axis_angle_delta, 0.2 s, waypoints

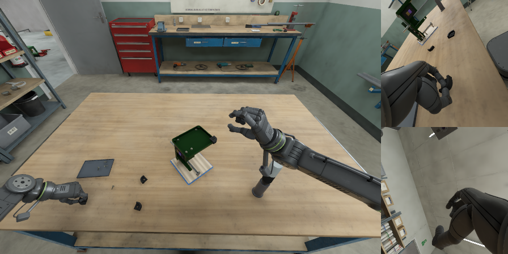R 426 -94 416, 46 89 0, -30 16 94, 25, tips 13 13 91, 13 65 92, 5 36 62, -8 34 55, -18 32 50. L 364 454 26, -1 -2 -100, -40 92 -2, 0, tips 15 -33 90, 16 -47 91, 6 -38 52, -8 -36 47, -18 -35 43. Base. Camera 134 1 669, 72 0 -69, 0 -100 0

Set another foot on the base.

right position: 0.2 7.1 0.5; rotation: 0.01 0.00 1.00 17.5; gripper: 2.5; thumb: 0.0 0.1 0.0; middle: 0.0 0.1 -0.1; ring: 0.0 -0.1 -0.1; little: 0.0 0.0 0.0
left position: 0.6 -6.7 7.4; rotation: -0.86 0.37 0.36 16.0; thumb: 0.1 -0.5 -0.2; index: 0.1 0.5 -0.2; middle: 0.0 0.1 0.1; ring: 0.0 0.1 0.0; little: 0.1 0.1 0.0
base: 0.0 0.0 0.0
